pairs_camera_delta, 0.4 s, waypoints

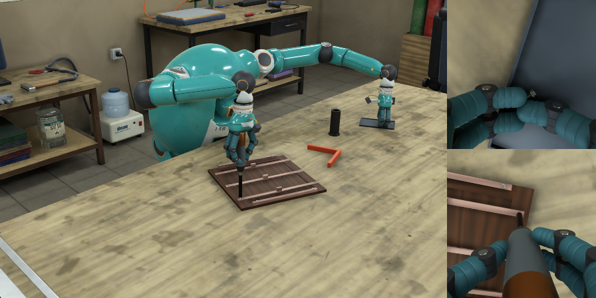R 55 25 1536, -1 93 37, -80 21 -56, 20, tips 0 -19 145, 12 17 147, -12 20 147. L 688 -96 2178, -3 96 29, 7 -29 95, 0, tips 0 5 128, 12 -4 129, -12 -4 130. Base. Camera 813, -1 -91 -41

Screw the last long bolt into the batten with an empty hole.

R: position x=+0 y=+3 z=+3 grip=-15 thumb thumb_x=+0 thumb_y=+18 thumb_z=-7 index index_x=+0 index_y=-12 index_z=-4 middle middle_x=+0 middle_y=-17 middle_z=-7 | L: position x=+0 y=+3 z=+1 rotation rx=+0.2 ry=+0.0 rz=+0.0 thumb thumb_x=+0 thumb_y=-2 thumb_z=-1 index index_x=+0 index_y=+1 index_z=+0 middle middle_x=+0 middle_y=+1 middle_z=+0 | base forward=+0 left=+0 turn_left=+0.0
